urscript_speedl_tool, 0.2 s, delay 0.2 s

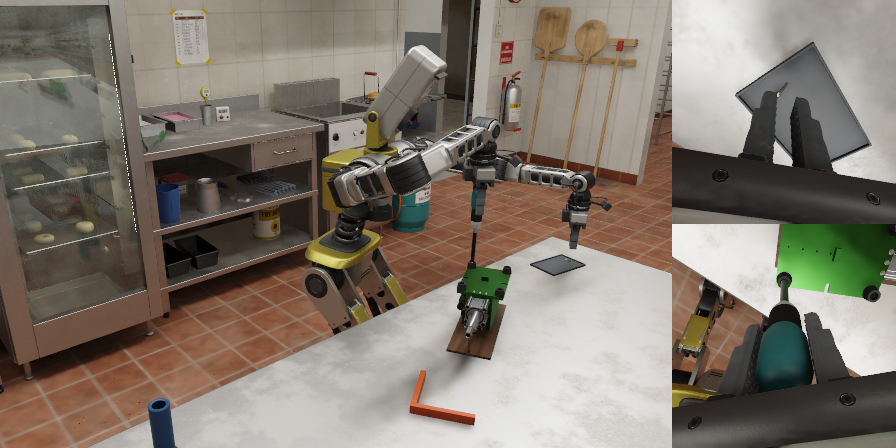R 372 513 1471, -1 100 0, -2 0 -100, 34. L 756 734 1743, 0 100 0, -30 0 -96, 14. Base. Camera 798, 0 35 94, 100 1 0

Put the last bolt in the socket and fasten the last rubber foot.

speedl(in_tool([0.000, 0.000, 0.008, 0.00, 0.00, 0.00]), a=5) # right
rq_move(197) # right
speedl(in_tool([0.000, 0.000, 0.000, 0.00, 0.00, 0.00]), a=5) # left
rq_move(223) # left
set_base([0.000, 0.000, 0.00])
